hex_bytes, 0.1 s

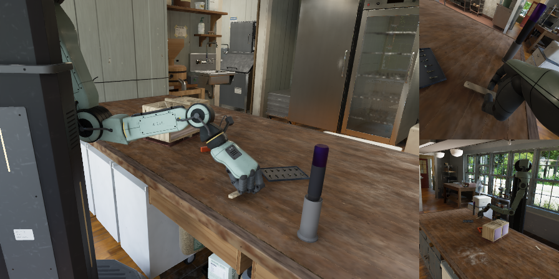R 120 410 737, 19 97 17, 67 0 -74, 3, tips 22 39 129, 25 69 131, 8 53 77, -13 50 69. Base. Camera 425, 1 32 95, 100 -2 0

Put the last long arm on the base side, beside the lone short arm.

8007FE7F8800800800FFF8008008008008008008008008007F980C7FC800800800
